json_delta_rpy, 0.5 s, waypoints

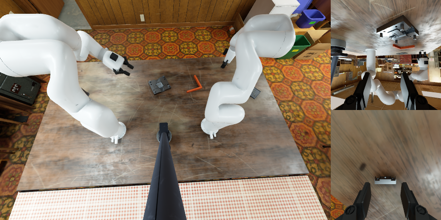R 590 -550 41, 0 0 -100, -86 52 0, 52. L 429 219 190, -30 -81 -51, 94 -34 0, 52. Camera -104 -3 782, 36 -2 -93, -5 -100 0

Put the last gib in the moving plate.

{"right": {"position": {"x": 1.4, "y": 0.5, "z": -14.2}, "rotation": {"roll": 0.0, "pitch": -0.1, "yaw": 0.0}}}
